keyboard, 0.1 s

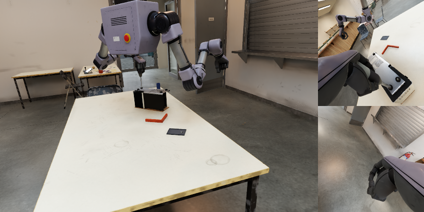R 401 280 1408, 0 100 0, 62 0 79, 0, tips 15 41 108, 21 50 109, 5 44 69, -12 41 61, -27 38 56. L -179 286 1744, 2 100 -1, -71 2 70, 25, tips 15 -21 124, 22 -61 125, 5 -60 125, -12 -43 56, -28 -40 51. Base. Camera 591, -2 33 94, 100 7 0

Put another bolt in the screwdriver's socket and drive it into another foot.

L> f1 x15
